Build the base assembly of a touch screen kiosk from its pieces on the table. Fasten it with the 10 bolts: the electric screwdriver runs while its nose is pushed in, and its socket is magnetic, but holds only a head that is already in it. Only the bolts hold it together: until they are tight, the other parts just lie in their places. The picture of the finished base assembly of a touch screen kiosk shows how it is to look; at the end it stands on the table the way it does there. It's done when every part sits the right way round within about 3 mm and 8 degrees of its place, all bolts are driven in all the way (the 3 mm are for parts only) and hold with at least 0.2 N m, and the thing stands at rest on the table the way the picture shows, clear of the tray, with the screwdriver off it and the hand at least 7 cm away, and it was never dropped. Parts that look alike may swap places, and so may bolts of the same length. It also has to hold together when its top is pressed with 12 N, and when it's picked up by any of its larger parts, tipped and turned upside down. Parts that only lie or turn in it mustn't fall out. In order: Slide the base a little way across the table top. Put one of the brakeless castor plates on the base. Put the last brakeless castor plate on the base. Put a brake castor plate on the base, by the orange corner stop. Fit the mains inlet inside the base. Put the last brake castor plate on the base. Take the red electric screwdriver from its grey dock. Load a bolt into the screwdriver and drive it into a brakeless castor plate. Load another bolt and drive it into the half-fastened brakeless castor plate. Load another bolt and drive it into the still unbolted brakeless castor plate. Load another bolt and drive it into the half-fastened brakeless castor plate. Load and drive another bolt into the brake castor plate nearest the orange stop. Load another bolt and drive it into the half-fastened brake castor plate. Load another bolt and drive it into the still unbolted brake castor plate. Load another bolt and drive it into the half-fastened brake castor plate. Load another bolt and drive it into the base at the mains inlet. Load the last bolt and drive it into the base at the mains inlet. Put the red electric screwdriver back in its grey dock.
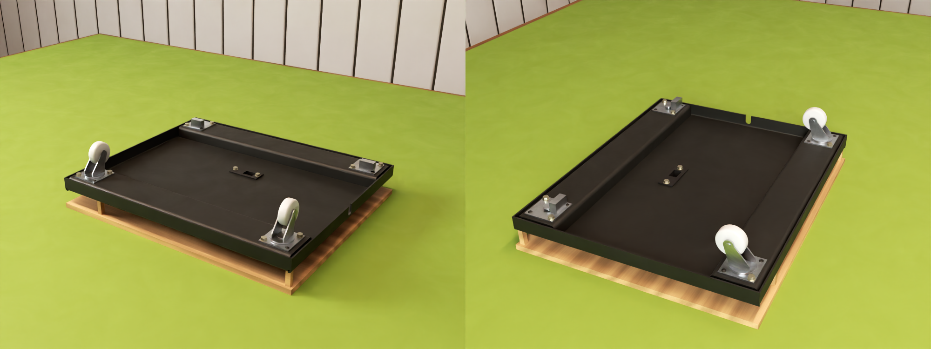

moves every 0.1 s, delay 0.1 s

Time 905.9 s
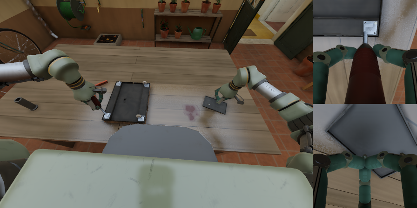C558 R602644352496599510400495508000t500492632i507504632m494504632e627580279 L422613322502600499546499411025t500522645i514487644m481493644e364542281

Ri496497497 L500496499
L500493499i477520481
L500490499
L500487498
L500479498
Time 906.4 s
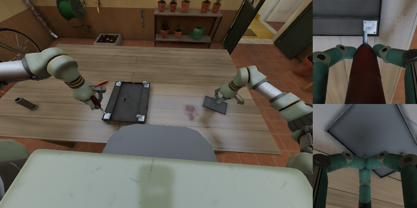C558 R602644351496599510400495508000t500492632i507504632m494504632e627580278 L422611321502600499546498411025t500522645i515487644m482493644e364542281

L500474497
L501477497
L501482498
R500499499 L501489499
hold
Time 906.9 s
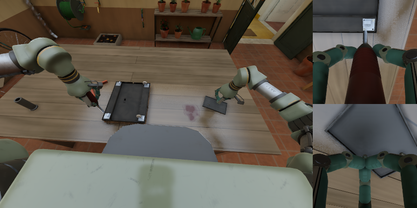C558 R602644351496599510400495508000t500492632i507504632m494504632e627580278 L422604321502600499546498411025t500522645i515488644m482493644e364539280

hold
hold
hold
hold
Lt501480490
Lt501480490
Lt501480490
Lt501480490
Lt501480490
Lt501480490
Lt501480490
Lt501480490
Lt501480490
Lt501480490
Lt501480490
Lt501480490
Lt501480490
Lt501480490
Lt501480490
Lt501480490
Lt501480490
Lt501480490
Lt501480490
Lt501480490
Lt501480490
Lt501480490
Lt501480490
Lt501480490
Lt501480490
Lt501480490
Lt501480490
Lt501480490
Lt501480490
Lt501480490
Lt501480490
Lt501480490
Lt501480490
Lt501480490
Lt501480490
Lt501480490
Lt501480490
Lt501480490
Lt501480490
Lt501480490
Lt501480490
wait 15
Lt501480489
Lt501480489
hold
Lt501479490
Lt501479490
Lt501479490
Lt501479489
Lt501479489
Lt501479489
Lt501479489
Lt501479489
Lt501479489
Lt501479490
Lt501479490
Lt501479489
Lt501479489
Lt501479489
Lt501479489
Lt501479489
Lt501479490
Lt501479490
Lt501479489
Lt501479489
Lt501479489
Lt501479489
Lt501479490m527513482
Lt501479490
Lt501479489
Lt501479489
Lt501479489
Lt501479489
Lt501479489
Lt501479489
Lt501479489
Lt501479489
hold
hold
Lm527512482
hold
Lt501479489
Lt501479489
Lt501479489
Lt501479489
Lt501479489
Lt501479489
Lt501479489
Lt501479489
Lt501479489
Lt501479489
Lt501479489
Lt501479489
Lt501479489
Lt501479489
Lt501479489
Lt501479489
Lt501479489i476519480
Lt501479489
Lt501479489
Lt501479489
Lt501479489
Lt501479489
Lt501479489
Lt501479489
Lt501479489
Lt501479489
Lt501479489
Lt501479489
Lt501479489
Lt501479489
Lt501479489
Lt501479489
Lt501479489
Lt501479489
Lt501479489
Lt501479489
Lt501479489
Lt501479489
Lt501479489
Lt501479489
Lt501479489
Lt501479489
Lt501479489
Lt501479489
Lt501479489
Lt501479489
Lt501479489
Lt501479489
Lt501479489
Lt501479489
Lt501479489
Lt501479489
Lt501479489
Lt501479489
Lt501479489
Lt501479489
Lt501479489
Lt501479489
Lt501479489
Lt501479489
Lt501479489
Lt501479489
Lt501479489m526512483
Lt501479489
Lt501479489
Lt501479489
Lt501479489
Lt501479489
Lt501479489
Lt501479489
Lt501479489
Lt501479489
Lt501479489
Lt501479489
Lt501479489
Lt501479489
Lt501479489
Lt501479489
Lt501479489
Lt501479489
Lt501479489
Lt501479489
Lt501479489
Lt501479489
Lt501479489
Lt501479489
Lt501479489i476520480
Lt501479489
Lt501479489
Lt501479489
Lt501479489
Lt501479489
Lt501479489
Lt501479489
Lt501479489
Lt501479489
Lt501479489
Lt501479489
Lt501479489
Lt501479489
Lt501479489
Lt501479489
Lt501479489
Lt501479489
Lt501479489
Lt501479489
Lt501479489
Lt501479489
Lt501479489
Lt501479489
Lt501479489
R500498499500499500500 Lt501478489
R497497498500495500500 L505497500500499498500t501478489
R493495497501488501500 L513496501500497495500t501479489
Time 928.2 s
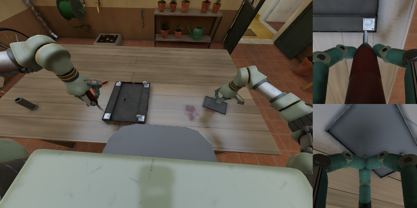C558 R602644351496599510400495508000t500492632i507504632m494504632e627580278 L422603321502600499545498411025t500522645i515488644m482493644e364539280

R486491494502476501500 L528497504499495490500t501479489e506499511
R479488493503465502500 L541498506499493485500t501479488
R473488491504456503500 L549499508498492481500t501478488
R470488490505452503500 L552500508497492478500t501479489
R469490491506450503500 L552502508497491477500t501479489
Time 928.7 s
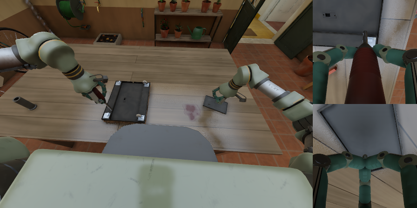C558 R596639349491599510404493473000t500492632i507504632m494504632e629577278 L434601323516599498551490414025t500522645i515488644m482493644e366538284

R470492492508450503500 L553503508496491477500t501479489
R470494493509450503500 L554504509495491477500t501479489
R470495494510450504500 L555504510495491477500t501479489
R469497494511450504500 L555505509494492477500t501479489
R469498493512451504500 L555505509494492477500t501479489
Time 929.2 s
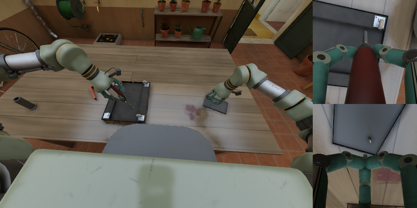C558 R583636346479597510446497416000t500492632i507504632m494504632e629575278 L457603327546589496554468422025t500522645i515488644m482493644e370545291

R469498491513451503500 L556505510494492477500t501479489
R470497490514451503500 L556505510493492477500t501479489e521529522
R469496490516452503500 L556506510493493478500t501479489
R469496491517452504500 L554507508493494480500t501479489
R468497491518453504500 L547509506495495484500t501479489
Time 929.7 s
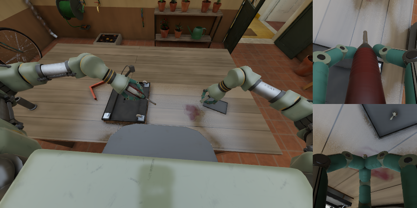C558 R569636342467594509519516403000t500492632i507504632m494504632e628576279 L483606332574567495547443433025t500522645i515488644m482493644e379559302

R469497491518453504500 L538511503496497488500t501479489
R470497491520453504500 L528510501498498493500t501479489
R471497491521453504500 L519508499t501479489
R471497491522454504500 L511504498t501479489
R470496490523455504500 Lt501479489
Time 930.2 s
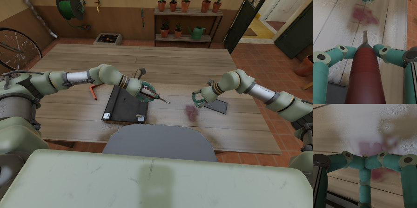C558 R558636339457590508568538438000t500492632i507504632m494504632e627577280 L496610334582556495541434438025t500522645i515488644m482493644e385567306

R469496490524456504500 Lt501479489
R469497491525456504500 Lt501479489
R468497491526456504500 Lt501479489
R468497492527457504500 Lt501479489
R467497492528458505500 Lt501479489
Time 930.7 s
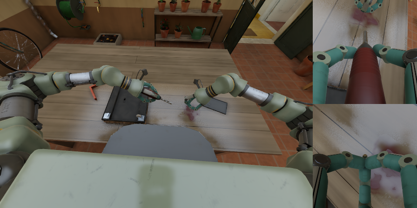C558 R545635336447585507585553505000t500492632i507504632m494504632e625578282 L497611334583556495541434438025t500522645i515488644m482493644e386567306

R467497492528459505500 Lt501479489
R468497492529460505500 Lt501479489
R470496493529462504500 Lt501479489
R475496493524469504500 Lt501479489
R482497495518477503500 Lt501479489
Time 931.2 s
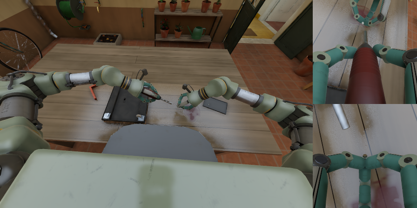C558 R532634333438578506559542569000t500492632i507504632m494504632e622581285 L497611333583556495541434438025t500522645i515488644m482493644e386567306

R490498497511487502500 Lt501479489
Lt501479489
R498499498502498500500 Lt501479489
Lt501479489
Lt501479489
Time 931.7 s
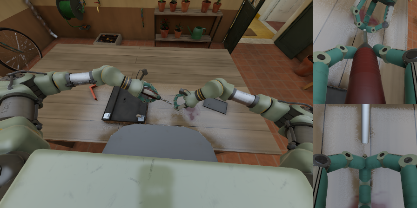C558 R527634332434575505541530586000t500492632i507504632m494504632e621582286 L497611333583556495541434438025t500522645i515488644m482493644e386567306

Lt501479489
Lt501479489
Lt501479489
Lt501479489
Lt501479489
Lt501479489
Lt501479489
Lt501479489
Lt501479489
Lt501479489
Lt501479489
Lt501479489
Lt501479489
Lt501479489
Lt501479489
Lt501479489
Lt501479489
Lt501479489
Lt501479489
Lt501479489
Lt501479489
Lt501479489
Lt501479489
Lt501479489
Lt501479489
Lt501479489
Lt501479489
R499498499 Lt501479489
R497495499500499500500 Lt501479489
R494492499 Lt501479489
R493491499499498500500 Lt501479489
R492492499 Lt501479489
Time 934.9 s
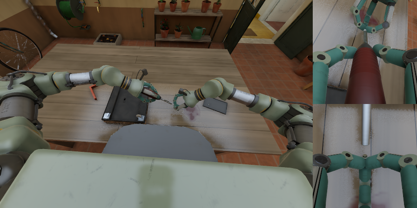C558 R526632332434575505541530586000t500492632i507504632m494504632e620582287 L497611333583556495541434438025t500522645i515488644m482493644e386567306

R494493500 Lt501479489
R496495500 Lt501479489
R498496500 Lt501479489
R498497499 Lt501479489
Lt501479489
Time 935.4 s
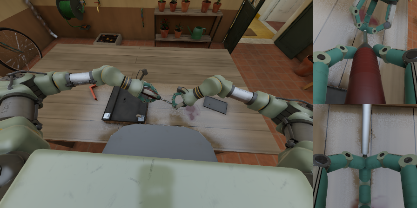C558 R524631332434575503540531586000t500492632i507504632m494504632e619581289 L497611333583556495541434438025t500522645i515488644m482493644e386567306

R498499499 Lt501479489
Lt501479489
R498499499 Lt501479489
Lt501479489
R499499499500500499500 Lt501479489
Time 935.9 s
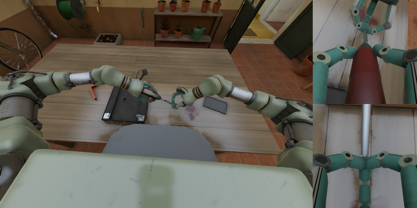C558 R523631332434575503540531586000t500492632i507504632m494504632e619581289 L497611333583556495541434438025t500522645i515488644m482493644e386567306

R499499499500500498500 Lt501479489
R499498499500500496500 Lt501479489
R498497498500500493500 Lt501479489
R498497498500500491500 Lt501479489
R499496498500500491500 Lt501479489
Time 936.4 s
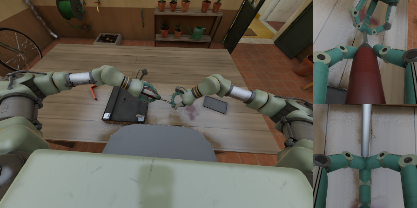C558 R523631332437578503541530586000t500492632i507504632m494504632e618580290 L497611334583556495541434438025t500522645i515488644m482493644e386567306

R500497499500500492500 L500498499499499500500t501479489
R500497499500500494500 L500498499493495501500t501479489
L501498498490493501500t501479489
R500498498500500498500 L501497498497497500500t501479489
L501497498507505499500t501479489
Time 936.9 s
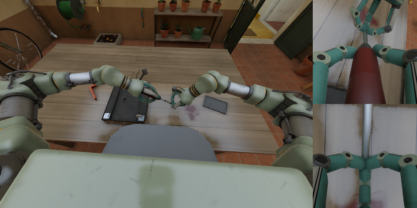C558 R523630332446584503544525586000t500492632i507504632m494504632e615577295 L497611333582556495544431443025t500522645i515488644m482493644e386567306

L500497499515511499500t501479489
L500498499516511499500t501479489
L500498499506504500500t501479489
L500498498496496500500t501479489
L499498498492494500500t501479489
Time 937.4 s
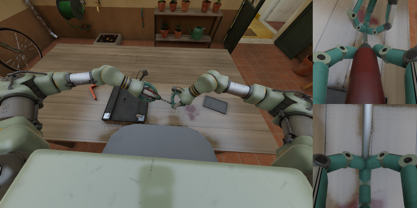C558 R523630332446584503544525586000t500492632i507504632m494504632e615577295 L497611333582556495538439431025t500522645i515488644m482493644e386567306

L497497498t501479489
L494494499t501479489
L490491499t501479489
L488489500t501479489
Rt500503498i496497497m504498497 L488490500t501479489
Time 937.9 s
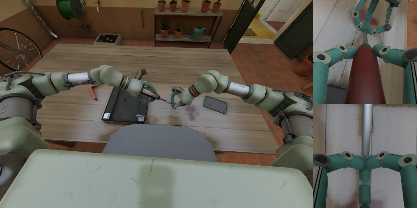C558 R523630332446584503544525586000t500492632i507504632m494504632e615577295 L496610333583556495541434437025t500522645i515488644m482493644e384567305

R500499499t500504498i495497497m505497497 Lt501479489
Rt500504497i494496495m506497496 L501499499t501479489
Rt500505497i493496495m506496496 Lt501479489
Lt501479489
Lt501479489
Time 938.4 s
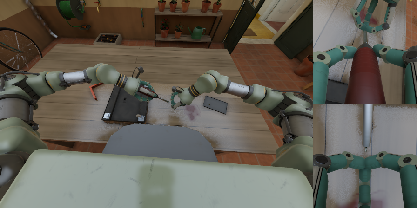C558 R523630332446584503544525586000t500493632i506503632m494503631e615577295 L494608334583556495541434437025t500522645i515488644m482493644e383566304

L500498498t501479489
Lt501479489
Lt501479489
Lt501479489
Lt501479489
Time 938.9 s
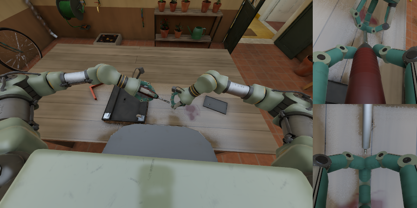C558 R523630332446584503544525586000t500493632i506503632m494503631e615577295 L494609333583556495541434437025t500522645i515488644m482493644e383566304

Lt501479489
Lt501479489
Lt501479489
Lt501479489
Lt501479489
Lt501479489
Lt501479489
Lt501479489
Lt501479489
Lt501479489
Lt501479489
Lt501479489
Lt501479489m526511484
Lt501479489
Lt501479489
Lt501479489
Lt501479489
Lt501479489
Lt501479489
Lt501479489
Lt501479489
Lt501479489
Lt501479489
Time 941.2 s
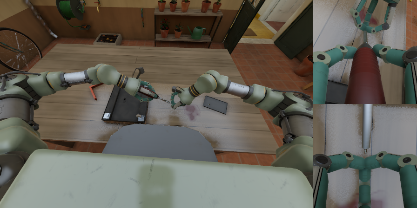C558 R523630332446584503544525586000t500493632i506503632m494503631e615577295 L494609333583556495541434437025t500522645i515488644m482492644e383566304

Lt501479489
Lt501479489
Lt501479489
Lt501479489
Lt501479489
Lt501479489
Lt501479489
Lt501479489
Lt501479489
Lt501479489
Lt501479489
Lt501479489
Lt501479489
Lt501479489
L499497499t501479489
L496495499t501479489
R502499499499502500500 L491493501501499502500t501479489
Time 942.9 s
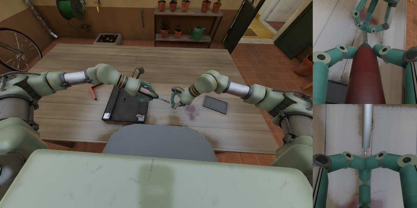C558 R523630332446584503544525586000t500493632i506503632m494503631e615577295 L494608333583556495541434437025t500522645i515488644m482492644e383566304

R507500500495508499500 L481491503501498507500t501479489
R513501501491515498500t500503498i496498497m504498497 L470490505502497513500t501479489
R521502503485525496500t500504497i494497496m506497496 L460490509503496521500t501479489
R528503505480534495500 L453492513505495527500t501479489
R533505506477540494500t500502498i496498497m504498497 L451492516505494532500t501479489
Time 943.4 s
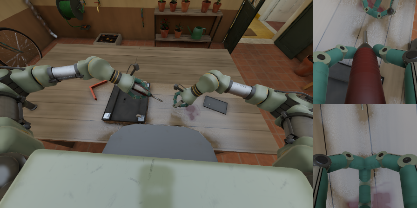C558 R528631333449586503560533573000t500493632i506503632m494503631e617577294 L483606336573568499553443438025t500522645i515488644m482492644e379560302

R535506507477542494500t500499500i500501500m500501500 L450492516506493533500t501479489
R535506505478543494500t500497501i503502501m497502501 L450491516506492534500t501479489
R534505505479543494500t500496501i504503501m497502501 L450492516506492534500t501479489
R533505504479544494500 L450495516506493534500t501479489e513462509
R533506505480544494500m498501500 L452498515505493532500t501479489
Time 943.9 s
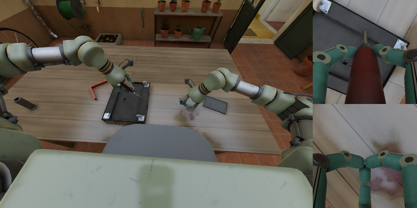C558 R542634335458591502590541513004t500490633i509505633m491505632e620576290 L461605343535593511578478441025t500522645i515488644m482492644e379543302

R532506505481545493500 L458503513505494527500t501479489m525512484
R533505505482545493500t500499500i501501500m498501500 L467505510504495521500t501479489
R534505505483546493500 L479507505503497513500t501479489
R535505505484546493500t500498500i502501500 L488507502501499507500t501479489
R535505505485546493500 L495504499t501479489
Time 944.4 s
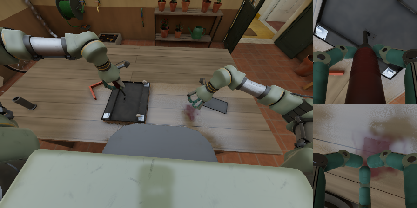C558 R557636338469595501576525440009t500487633i511507633m489506632e623575286 L446607348503598518584507447025t500522645i515488644m482493644e383533305

R535505505486546493500m499501500 Lt501479489
R535506506487546492500 L500499499t501479489
R535507506488547492500 Lt501479489
R535507507490547492500 Lt501479489i475519480
R534507507491547492500 Lt501479489
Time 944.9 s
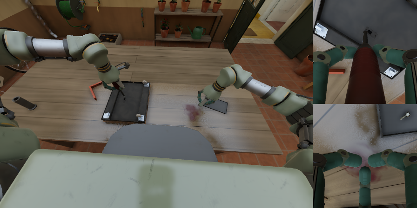C558 R570639340479598500530506405011t500486633i512507633m488507632e625575285 L445608348502598517584508446025t500522645i515488644m482493644e383533305

R532507506492546492500 Lt501479489
R530507505493544493500 Lt501479489
R524507504495536494500 Lt501479489
R517506503496526496500 Lt501479489
R509503501498514497500 Lt501479489
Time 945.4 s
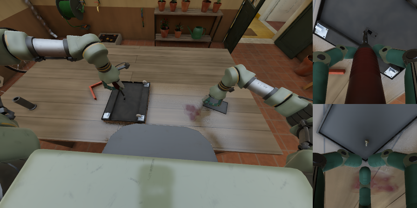C558 R583642343488599499469496405011t500486633i512507633m488507632e625576283 L445608348502598517584508446025t500522645i515488644m482493644e383533305

R504501500 Lt501479489
Lt501479489
R500499499500500500500 Lt501479489
Lt501479489
Lt501479489
Lt501479489
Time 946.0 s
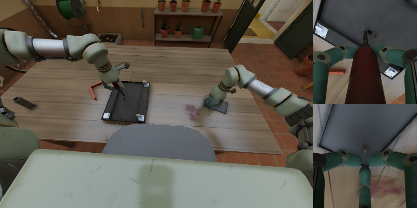C558 R584643344490599499461495408011t500486633i512507633m488507632e625577283 L445608348502598517584508446025t500522645i515488644m482493644e383533305

Lt501479489
Lt501479489
Lt501479489
Lt501479489
Lt501479489
Lt501479489
Lt501479489
Lt501479489
Lt501479489
Lt501479489
Lt501479489
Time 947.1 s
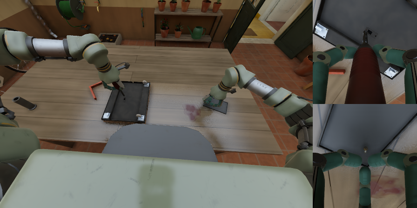C558 R584643344490599499461495408011t500486633i512507633m488507632e625577283 L445608348502598517584508446025t500522645i515488644m482493644e383533305

Lt501479489
Lt501479489
Lt501479489
Lt501479489
Lt501479489
Lt501479489
Lt501479489
Lt501479489
Lt501479489
L500499498t501479489
L500501499t501479489
L500504499t501479489
L499506499t501479489
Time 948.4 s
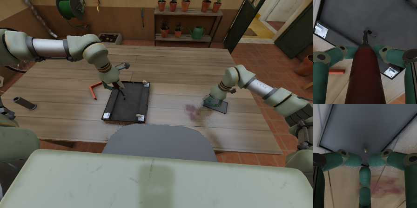C558 R584643344490599499461495408011t500486633i512507633m488507632e625577283 L445608348502598517584508446025t500522645i515488644m482493644e383534305

L499507499t501479489
L499505499t501479489
L500503499t501479489
L500501499t501479489
L500501499t501479489
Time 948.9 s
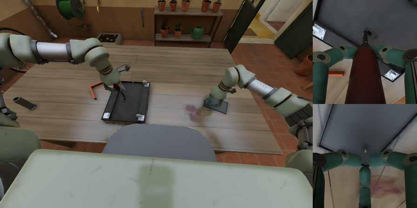C558 R584643344490599499461495408011t500486633i512507633m488507632e625577283 L445611348502598517584508446025t500522645i515488644m482493644e383535306

Lt501479489
L500500498t501479489
Lt501479489
L500499497t501479489
L499499497t501479489
